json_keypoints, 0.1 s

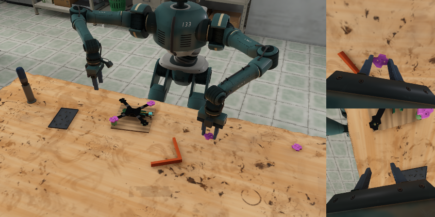R 397 -307 129, 0 0 -100, 98 18 0, 55. L 513 291 82, 0 0 -100, 17 99 0, 41. Base. Camera 1360 383 905, -73 -26 -63, -34 94 0
{"right": {"points": [397.7, -306.8, 249.0, 360.6, -313.4, 129.1, 434.0, -299.7, 128.9]}, "left": {"points": [513.0, 291.6, 201.9, 518.2, 321.3, 81.8, 507.9, 261.3, 82.0]}, "base": [0.0, 0.0, 0.000]}

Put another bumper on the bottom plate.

{"right": {"points": [397.9, -307.1, 248.8, 360.7, -313.5, 129.0, 434.1, -299.8, 128.7]}, "left": {"points": [511.8, 247.6, 216.9, 521.0, 271.0, 96.8, 502.6, 223.6, 96.9]}}
